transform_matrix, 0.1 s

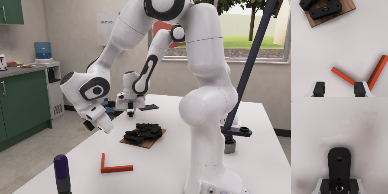R 621 -278 26, 0 0 -100, -90 -44 0, 25. L 506 276 149, -25 -43 -87, -87 50 0, 40. Camera 18 1080 545, 33 -91 -26, -94 -34 -1
right matrix: 0.440 -0.898 -0.001 0.621 -0.898 -0.440 0.001 -0.278 -0.001 0.001 -1.000 0.026; gripper: 0.025
left matrix: -0.433 -0.867 -0.247 0.506 -0.752 0.499 -0.432 0.276 0.497 -0.001 -0.868 0.149; gripper: 0.040

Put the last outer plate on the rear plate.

right matrix: 0.439 -0.898 -0.003 0.621 -0.898 -0.439 -0.002 -0.278 0.000 0.004 -1.000 0.044; gripper: 0.020
left matrix: -0.433 -0.867 -0.247 0.506 -0.752 0.499 -0.431 0.276 0.497 -0.001 -0.868 0.149
